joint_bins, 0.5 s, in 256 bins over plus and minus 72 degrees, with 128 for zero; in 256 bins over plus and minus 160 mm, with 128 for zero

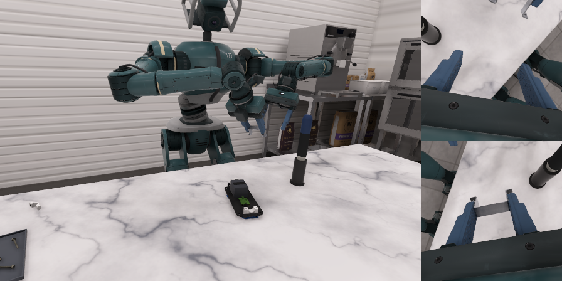R joints 78 30 -77 97 -72 72 -58, 425 10 177, -21 57 -80, 88 47 10, 43. L joints 97 58 -98 130 -89 57 15, 381 111 177, 17 -46 -87, -84 -52 11, 76. Torso joints 344. Base. Camera 1050 -436 373, -86 40 -31, 41 91 4

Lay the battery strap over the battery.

137 121 114 112 104 147 73 77 135 103 116 114 132 160 174 177 125 128 128 128
